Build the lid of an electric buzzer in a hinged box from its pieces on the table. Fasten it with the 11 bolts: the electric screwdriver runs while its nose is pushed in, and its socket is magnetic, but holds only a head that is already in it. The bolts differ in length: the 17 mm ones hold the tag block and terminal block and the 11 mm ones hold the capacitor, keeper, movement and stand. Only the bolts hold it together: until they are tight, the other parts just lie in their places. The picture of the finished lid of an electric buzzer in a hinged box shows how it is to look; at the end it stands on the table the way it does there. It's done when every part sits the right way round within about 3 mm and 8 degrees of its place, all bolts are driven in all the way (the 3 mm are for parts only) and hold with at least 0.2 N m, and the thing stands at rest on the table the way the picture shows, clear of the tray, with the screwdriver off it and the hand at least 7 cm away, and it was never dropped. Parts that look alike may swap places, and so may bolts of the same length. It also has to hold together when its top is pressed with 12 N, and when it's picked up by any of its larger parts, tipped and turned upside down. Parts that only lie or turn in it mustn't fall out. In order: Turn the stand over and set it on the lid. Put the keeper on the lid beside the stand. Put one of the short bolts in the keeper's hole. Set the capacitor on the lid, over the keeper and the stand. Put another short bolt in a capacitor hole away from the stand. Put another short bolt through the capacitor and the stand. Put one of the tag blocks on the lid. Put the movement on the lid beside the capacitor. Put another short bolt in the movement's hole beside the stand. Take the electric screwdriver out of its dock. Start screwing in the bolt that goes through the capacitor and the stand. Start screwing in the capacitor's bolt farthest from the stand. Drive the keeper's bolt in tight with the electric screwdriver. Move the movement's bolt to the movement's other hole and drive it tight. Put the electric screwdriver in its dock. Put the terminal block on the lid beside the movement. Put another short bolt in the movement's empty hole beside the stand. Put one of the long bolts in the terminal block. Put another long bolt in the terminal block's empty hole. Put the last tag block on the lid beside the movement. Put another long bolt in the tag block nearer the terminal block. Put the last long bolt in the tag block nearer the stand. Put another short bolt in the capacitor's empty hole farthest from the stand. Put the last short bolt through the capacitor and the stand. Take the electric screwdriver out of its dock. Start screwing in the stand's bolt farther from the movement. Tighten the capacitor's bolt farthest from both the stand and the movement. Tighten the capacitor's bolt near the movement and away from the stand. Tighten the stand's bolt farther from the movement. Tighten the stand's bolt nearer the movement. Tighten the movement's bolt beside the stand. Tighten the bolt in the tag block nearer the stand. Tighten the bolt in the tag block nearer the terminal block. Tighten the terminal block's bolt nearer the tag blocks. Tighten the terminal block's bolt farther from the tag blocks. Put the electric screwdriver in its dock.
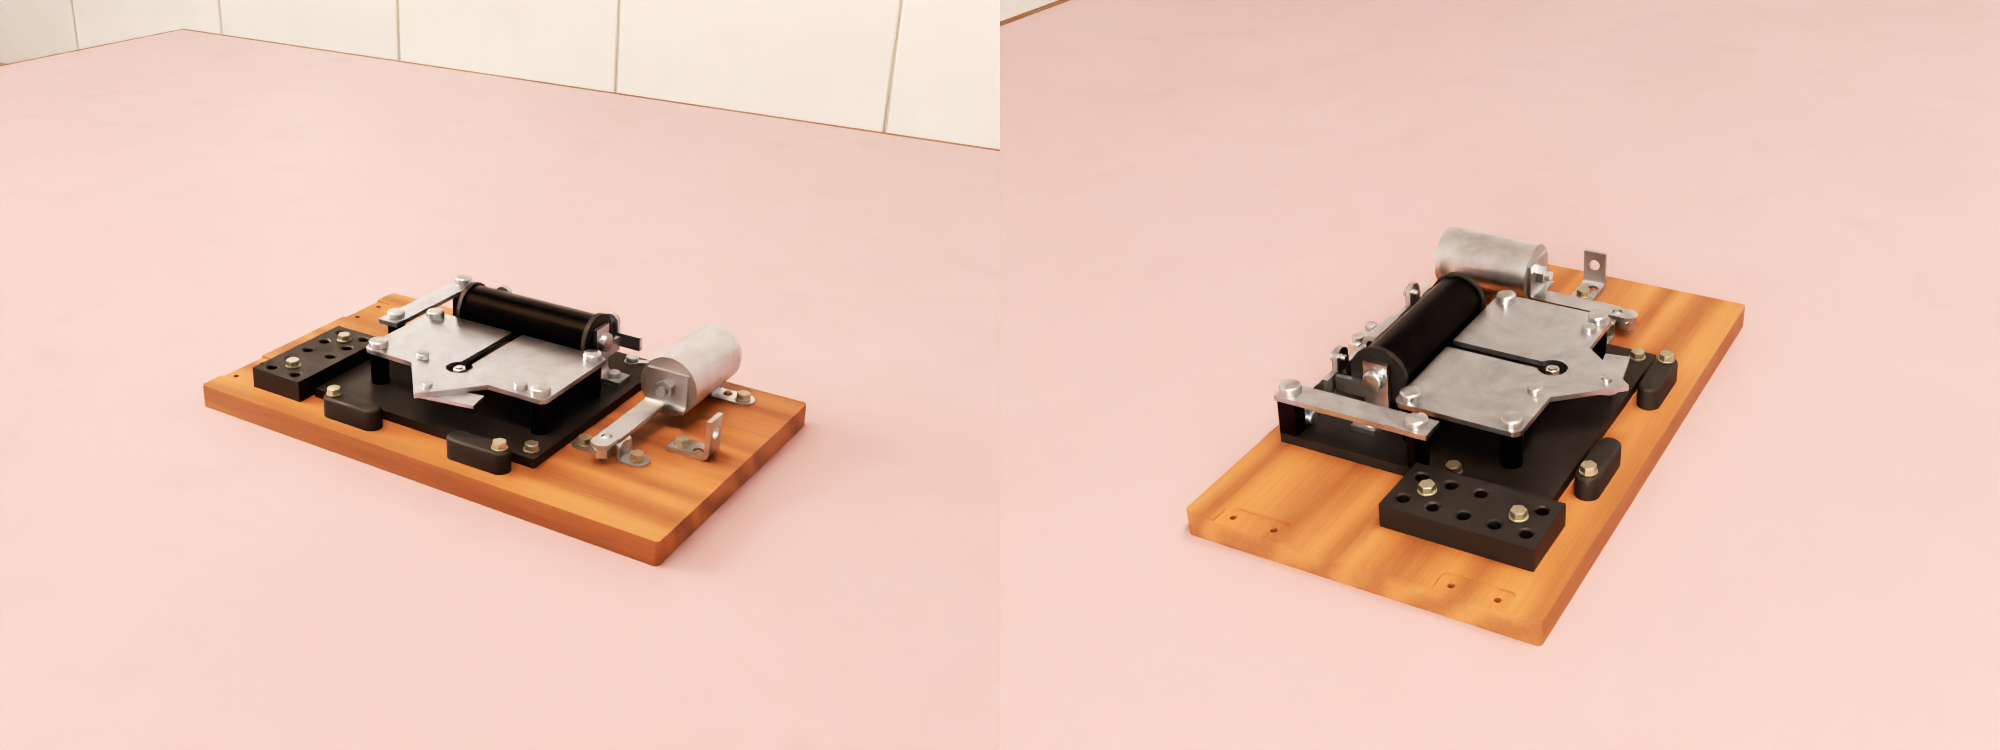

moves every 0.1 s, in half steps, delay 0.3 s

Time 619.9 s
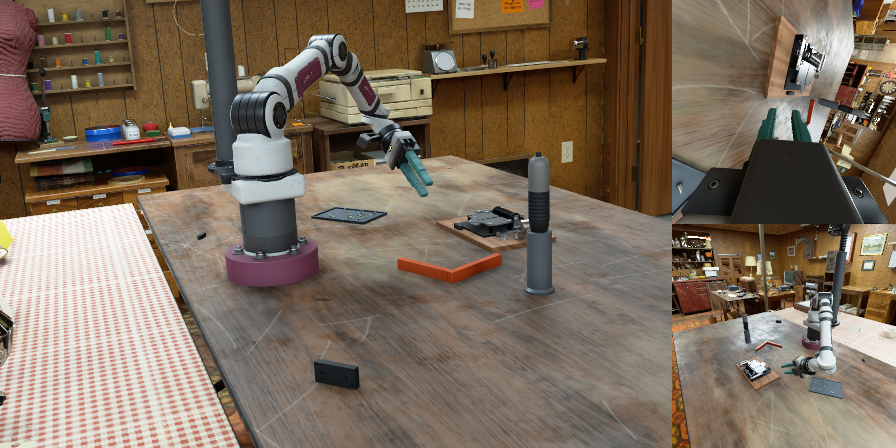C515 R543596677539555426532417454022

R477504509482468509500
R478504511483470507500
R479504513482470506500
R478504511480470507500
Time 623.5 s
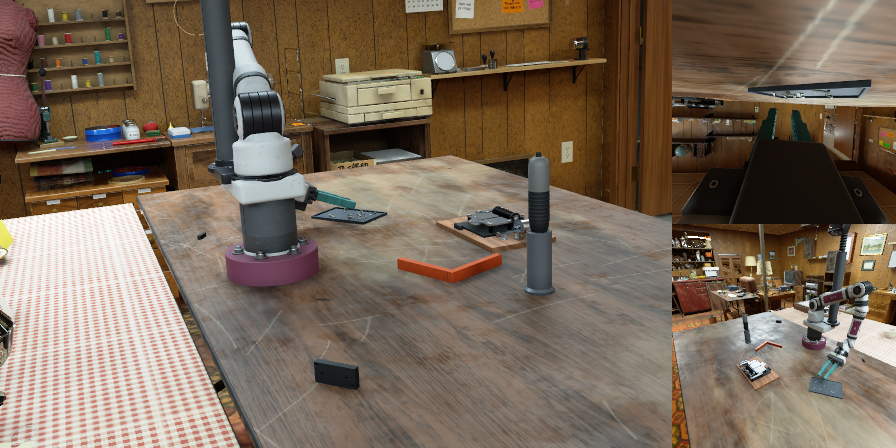C515 R503605694584538537461496592022

hold
hold
hold
hold
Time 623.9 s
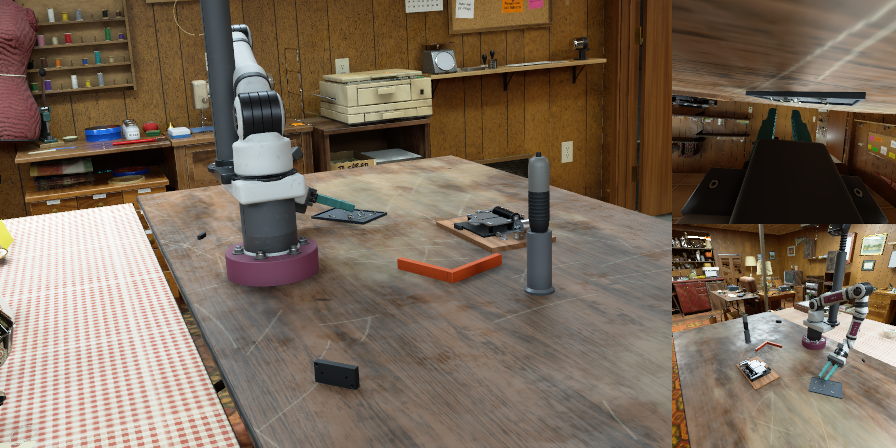C515 R502606694583539539458500591022

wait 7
R500500500500500500488
R500504500
R500508500
R500514500500502500500
R501518502
R501516502
R500512500
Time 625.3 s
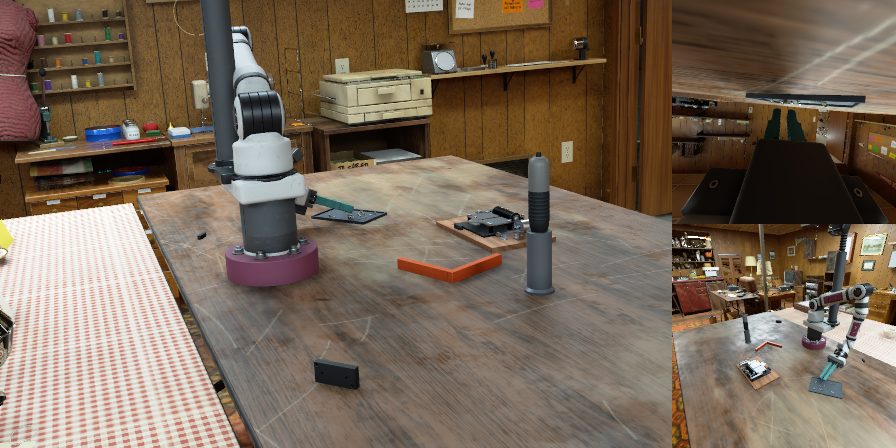C515 R502607694583539539458500591009

R499508498
R499506498
hold
hold
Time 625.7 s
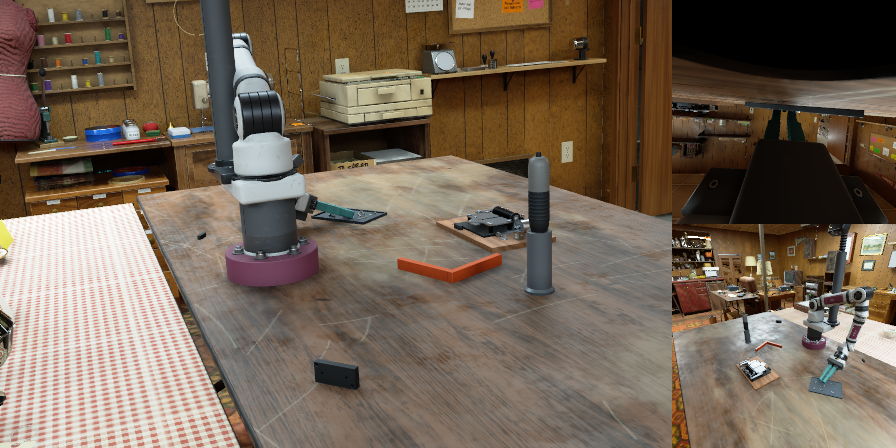C515 R503611694584539538459500591009

R500502500500500500503
R500502500500500500503
R500502500501500502495
hold
hold
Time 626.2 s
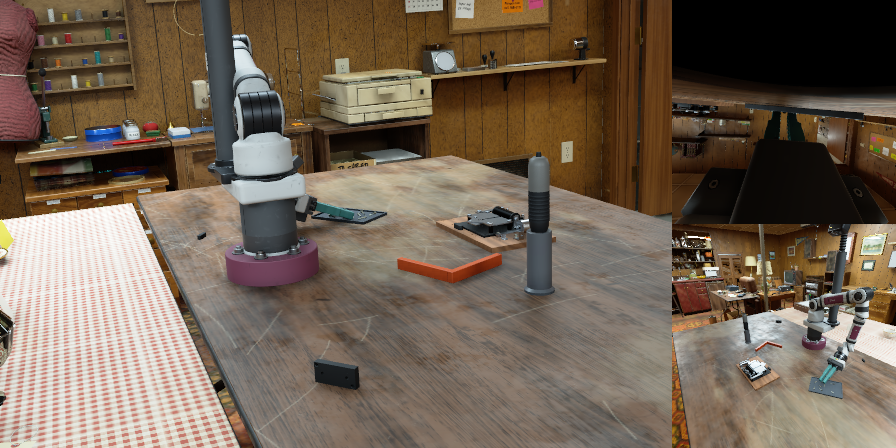C515 R502611694584539538459499591012

hold
R500502500498500501497
hold
hold
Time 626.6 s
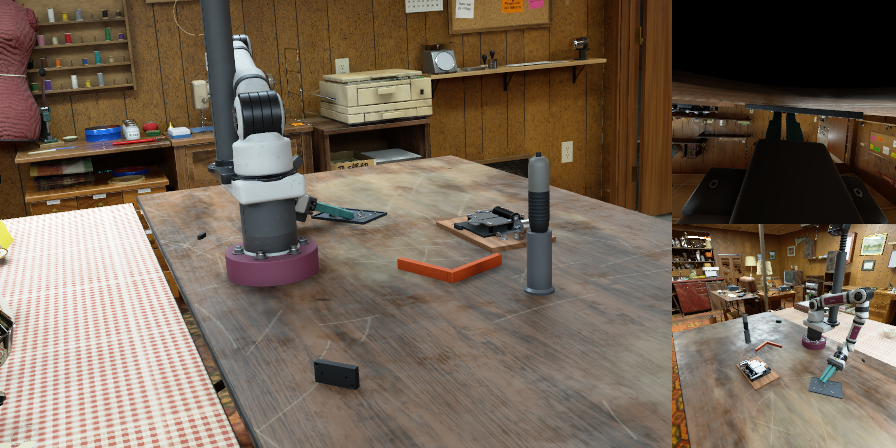C515 R502611694584539539459499591007

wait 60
R500500500
R501496502
R501486502
R502466499500502500500
R504444495501504502500
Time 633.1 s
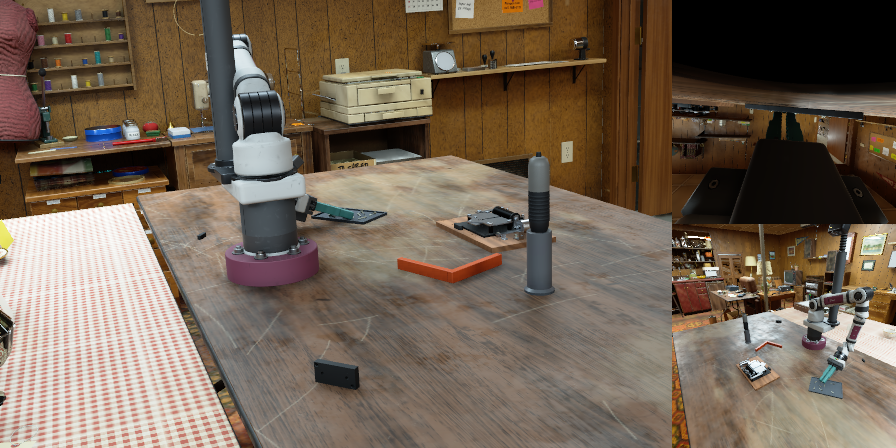C515 R502611694584539538459499591006

R511426487505508506500
R521416477508514511500
R529420471509520516500
R535430467511526519500
